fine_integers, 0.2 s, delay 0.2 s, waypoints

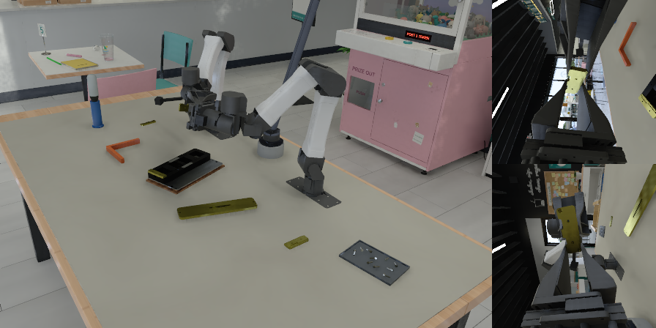R 312 -10 239, 15 99 4, 21 1 -98, 24. L 337 9 244, 39 -92 5, 19 3 -98, 23. Camera 965 1171 723, -52 -72 -45, -82 58 3
31177,-963,23853,-15404,-458,-2798,2378,33746,902,24400,-2139,19054,-19280,2343

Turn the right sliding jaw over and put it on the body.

31195,-953,23756,-15405,-458,-2792,4178,33750,883,24425,-2175,19071,-19303,1361
